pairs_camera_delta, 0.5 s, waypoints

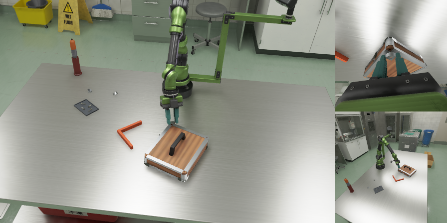R 22 43 1521, 6 94 34, 96 -15 25, 27. Camera 1092, 3 -77 -64

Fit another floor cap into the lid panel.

position x=-4 y=-1 z=+15 rotation rx=+0.0 ry=+0.0 rz=+0.0 grip=-6
